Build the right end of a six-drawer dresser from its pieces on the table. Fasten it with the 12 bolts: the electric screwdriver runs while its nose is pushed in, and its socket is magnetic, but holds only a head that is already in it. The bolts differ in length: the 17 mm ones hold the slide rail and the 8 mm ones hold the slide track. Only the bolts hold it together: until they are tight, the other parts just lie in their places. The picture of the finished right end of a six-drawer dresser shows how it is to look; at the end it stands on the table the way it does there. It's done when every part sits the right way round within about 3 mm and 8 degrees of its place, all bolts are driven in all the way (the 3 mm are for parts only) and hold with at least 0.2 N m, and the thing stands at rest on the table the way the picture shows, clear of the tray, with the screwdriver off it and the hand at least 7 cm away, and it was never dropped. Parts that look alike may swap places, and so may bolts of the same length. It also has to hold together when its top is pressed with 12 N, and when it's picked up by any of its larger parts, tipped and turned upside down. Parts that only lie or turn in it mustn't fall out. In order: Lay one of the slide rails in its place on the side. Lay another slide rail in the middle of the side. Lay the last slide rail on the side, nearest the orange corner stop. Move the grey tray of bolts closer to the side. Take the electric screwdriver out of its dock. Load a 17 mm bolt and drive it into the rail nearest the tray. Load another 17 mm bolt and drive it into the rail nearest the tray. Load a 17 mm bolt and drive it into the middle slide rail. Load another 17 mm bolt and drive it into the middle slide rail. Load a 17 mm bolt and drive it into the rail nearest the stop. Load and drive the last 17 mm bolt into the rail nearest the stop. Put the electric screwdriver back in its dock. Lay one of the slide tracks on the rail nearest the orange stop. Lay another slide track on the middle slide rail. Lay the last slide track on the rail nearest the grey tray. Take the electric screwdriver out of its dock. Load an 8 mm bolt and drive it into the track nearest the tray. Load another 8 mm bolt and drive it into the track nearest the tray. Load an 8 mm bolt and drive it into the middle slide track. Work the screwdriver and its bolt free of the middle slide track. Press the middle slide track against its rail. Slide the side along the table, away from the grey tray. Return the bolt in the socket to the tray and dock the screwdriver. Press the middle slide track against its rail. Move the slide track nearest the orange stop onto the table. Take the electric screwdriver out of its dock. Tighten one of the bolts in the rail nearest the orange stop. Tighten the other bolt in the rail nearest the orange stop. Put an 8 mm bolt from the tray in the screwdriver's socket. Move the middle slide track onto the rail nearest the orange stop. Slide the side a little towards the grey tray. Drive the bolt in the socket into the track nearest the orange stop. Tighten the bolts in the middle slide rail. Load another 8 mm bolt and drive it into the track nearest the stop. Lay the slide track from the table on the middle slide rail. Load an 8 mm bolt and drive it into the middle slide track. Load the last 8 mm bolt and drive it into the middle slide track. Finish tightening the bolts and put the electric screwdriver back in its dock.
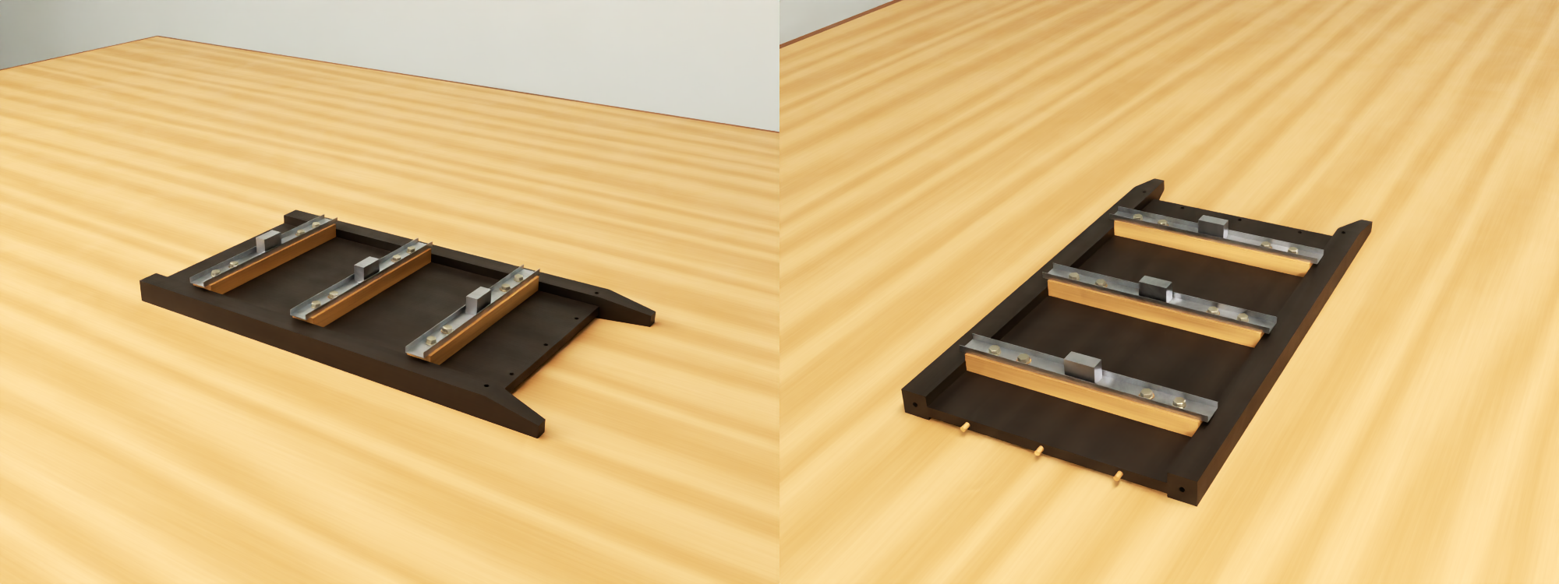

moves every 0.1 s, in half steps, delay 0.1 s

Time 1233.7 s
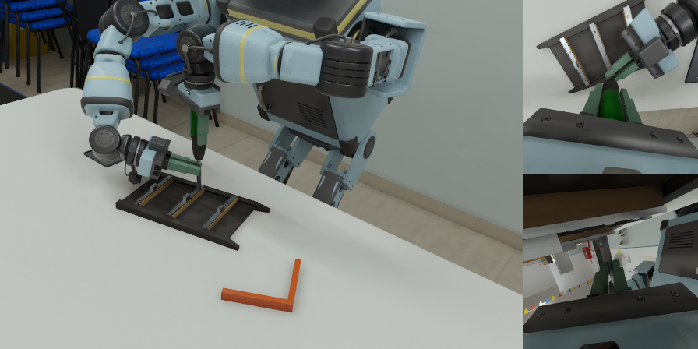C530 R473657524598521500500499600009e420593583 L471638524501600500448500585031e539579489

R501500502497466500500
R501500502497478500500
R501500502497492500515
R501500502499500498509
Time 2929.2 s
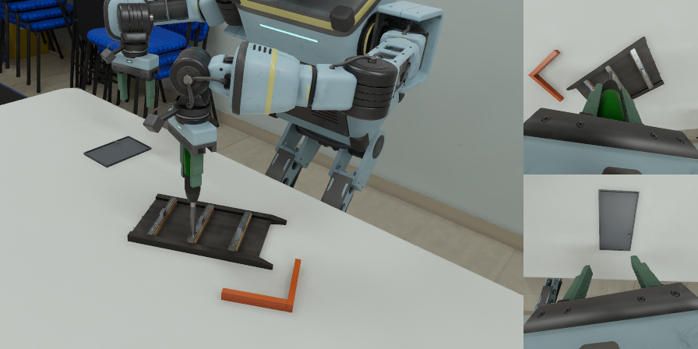C530 R426643581500600500408500540070e406605654 L472637477501600500448501585031e549584480

hold
hold
hold
hold
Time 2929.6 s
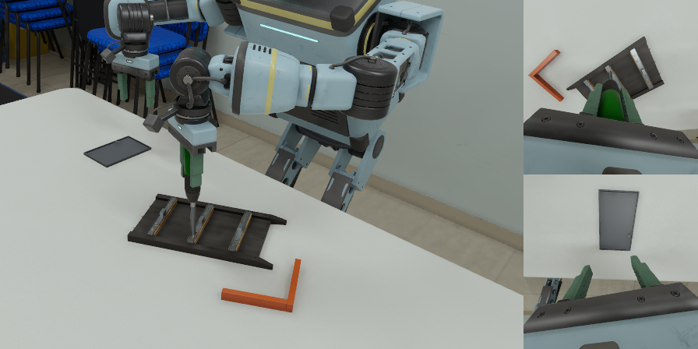C530 R426643581500600500408500540070e406605654 L472637477501600499448501585031e549584480

hold
hold
hold
hold
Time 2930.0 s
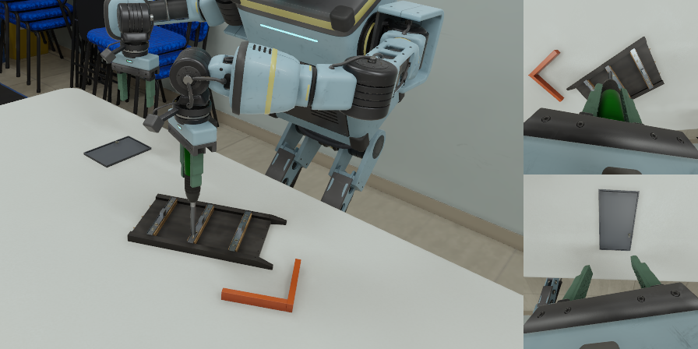C530 R426643581500600500408500540070e406605654 L472637477501600499448501585031e549584480

hold
hold
hold
hold
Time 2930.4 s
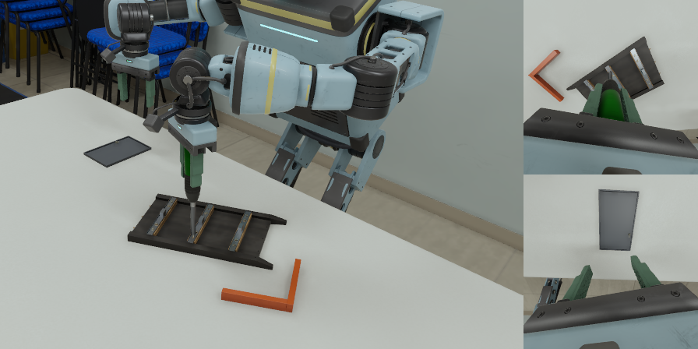C530 R426643581500600500408500540070e406605654 L472637477501600500448501585031e549584480

hold
hold
hold
hold
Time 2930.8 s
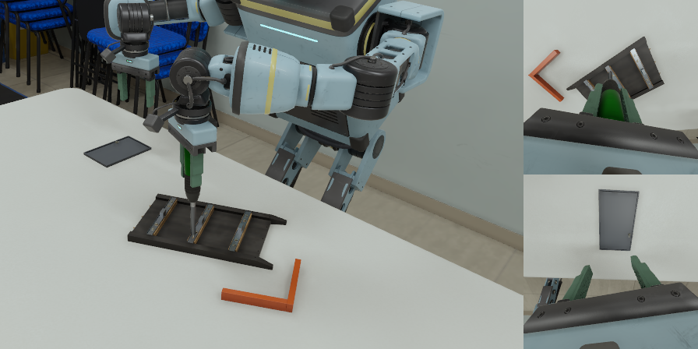C530 R426643581500600500408500540070e406605654 L472637477501600500448501585031e549584480

hold
hold
hold
hold
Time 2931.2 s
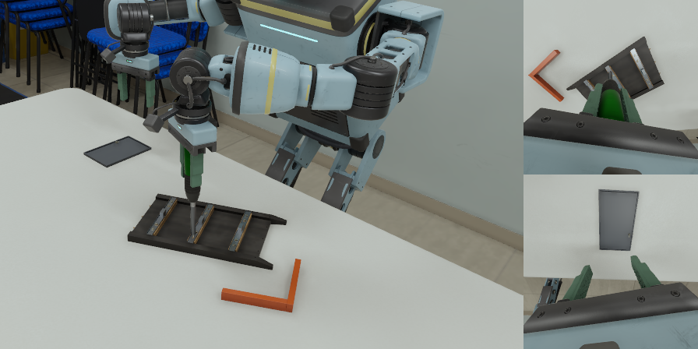C530 R426643581500600500408500540070e406605654 L472637477501600500448501585031e549584480

hold
hold
hold
hold
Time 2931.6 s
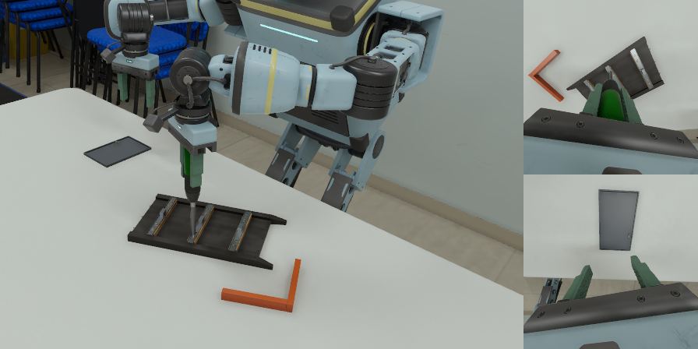C530 R426643581500600500408500540070e406605654 L472637477501600500448501585031e549584480

hold
hold
hold
hold
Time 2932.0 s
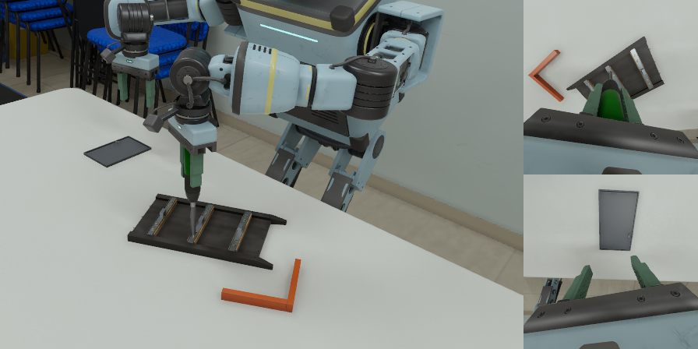C530 R426643581500600500408500540070e406605654 L472637477501600500448501585031e549584480

hold
hold
hold
hold
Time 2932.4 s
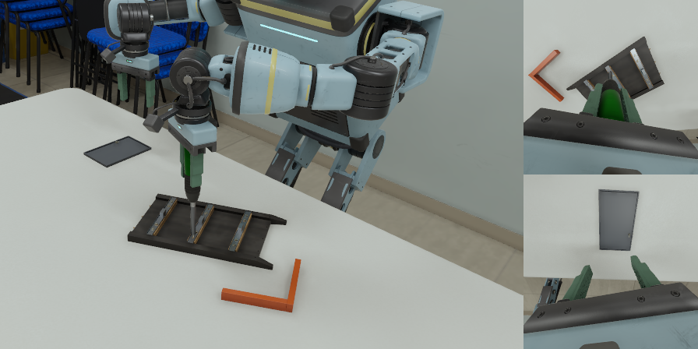C530 R426643581500600500408500540070e406605654 L472637477501600500448501585031e549584480

hold
hold
hold
hold
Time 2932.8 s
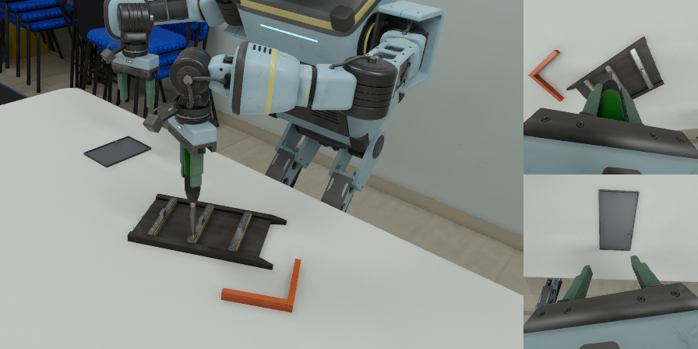C530 R426643581500600500408500540070e406605654 L472637477501600500448501585031e549584480

hold
hold
hold
hold
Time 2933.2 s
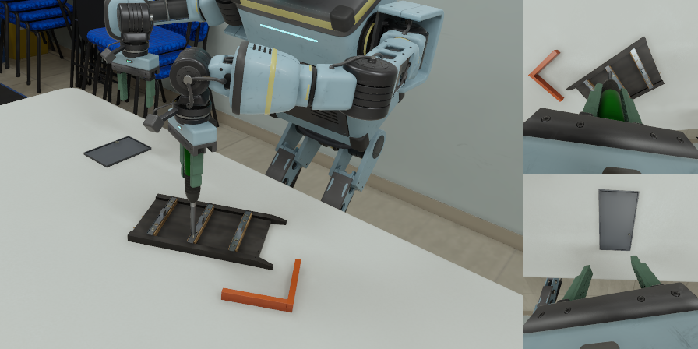C530 R426643581500600500408500540070e406605654 L472637477501600500448501585031e549584480

hold
hold
hold
hold
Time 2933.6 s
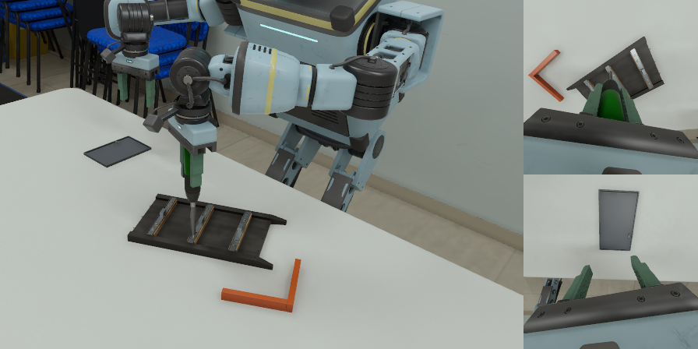C530 R426643581500600500408500540070e406605654 L472637477501600500448501585031e549584480

hold
hold
hold
L500502497
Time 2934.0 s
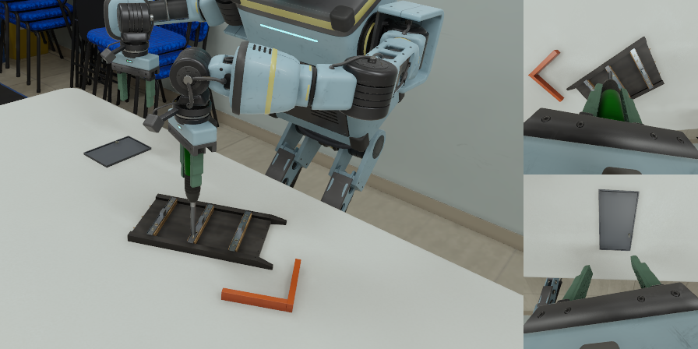C530 R426643581500600500408500540070e406605654 L472637477501600500448501585031e549584480

L500500497
hold
hold
hold
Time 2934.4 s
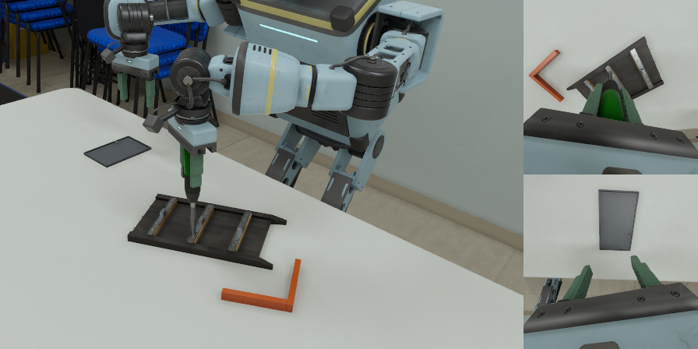C530 R426643581500600500408500540070e406605654 L472637477501600500448500585031e549584480

hold
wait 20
L500500500
L500502500
L500502500
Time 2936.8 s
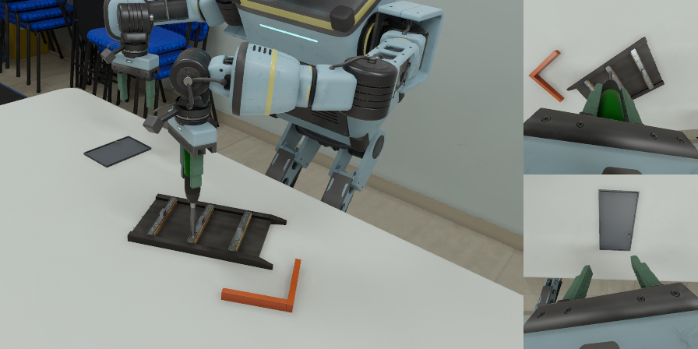C530 R426643581500600500408500540070e406605654 L472637477501600500448501585031e549584480

hold
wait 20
L500500500
L500504500
hold
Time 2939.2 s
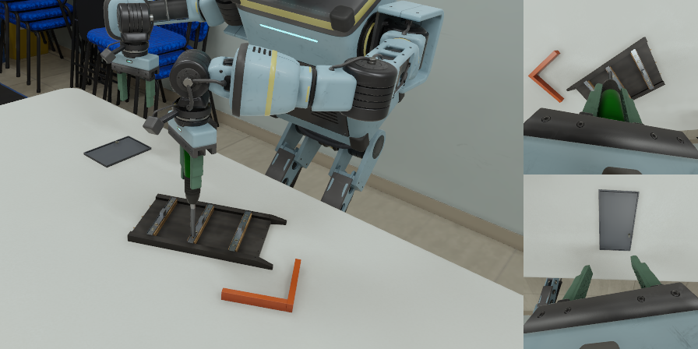C530 R426643581500600500408500540070e406605654 L472637476501600500448501585031e549585480

hold
hold
hold
hold
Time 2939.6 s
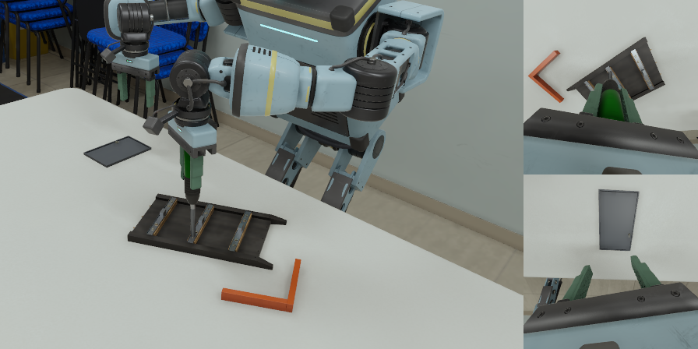C530 R426643581500600500408500540070e406605654 L472638476501600499448501585031e549585480

hold
hold
hold
hold
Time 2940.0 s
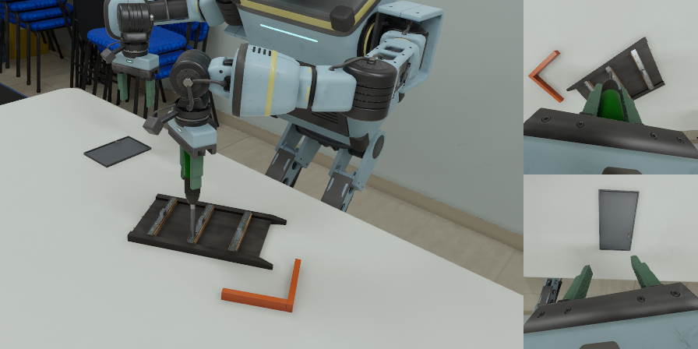C530 R426643581500600500408500540070e406605654 L472638476501600499448501585031e549585480

hold
hold
hold
hold
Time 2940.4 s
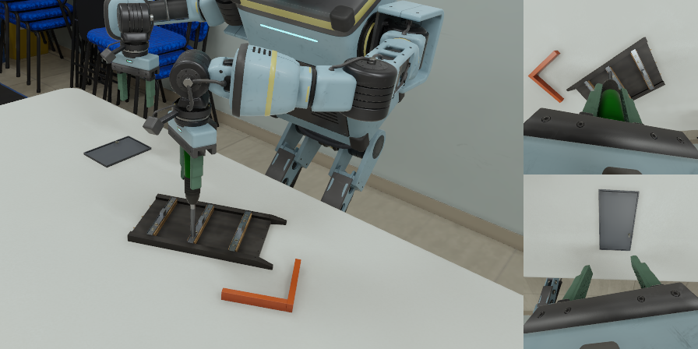C530 R426643581500600500408500540070e406605654 L472638476501600499448501585031e549585480

hold
hold
hold
hold
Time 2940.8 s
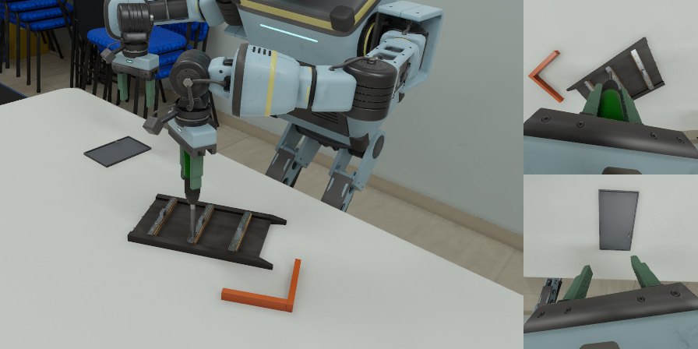C530 R426643581500600500408500540070e406605654 L472638476501600499448501585031e549585480

hold
hold
hold
hold
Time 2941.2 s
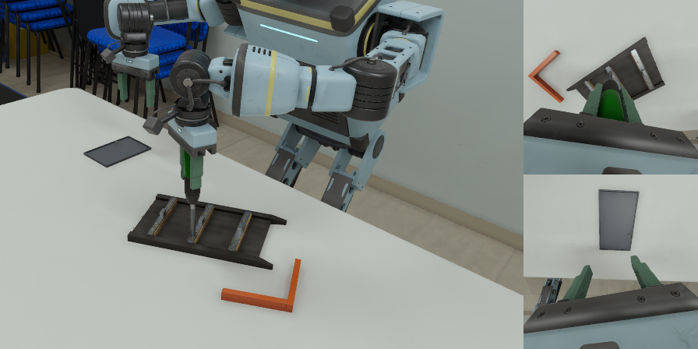C530 R426643581500600500408500540070e406605654 L472638476501600499448501585031e549585480

hold
hold
hold
hold
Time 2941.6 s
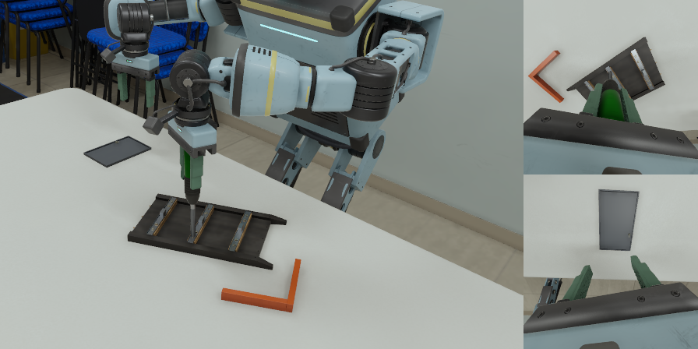C530 R426643581500600500408500540070e406605654 L472638476501600499448501585031e549585480

hold
hold
hold
hold
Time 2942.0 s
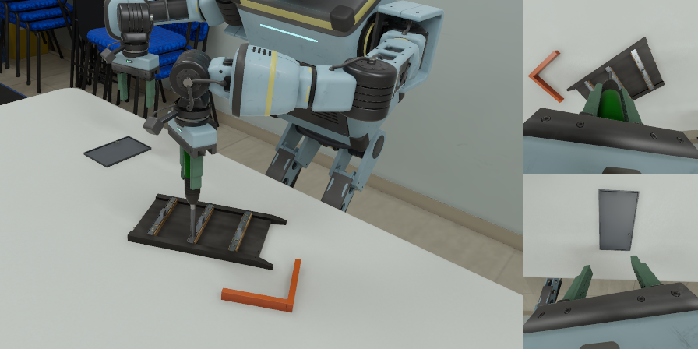C530 R426643581500600500408500540070e406605654 L472638476501600499448501585031e549585480

hold
hold
hold
hold
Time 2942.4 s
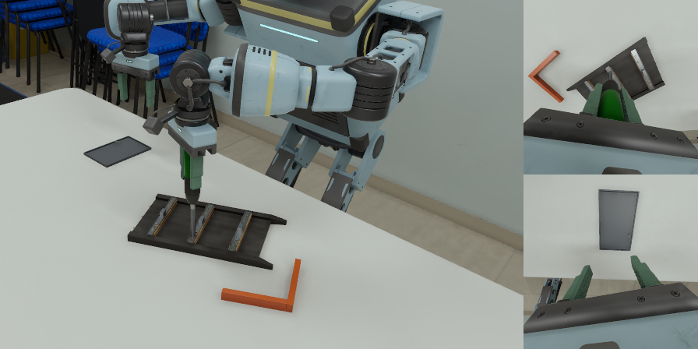C530 R426643581500600500408500540070e406605654 L472638476501600499448501585031e549585480

hold
hold
hold
hold
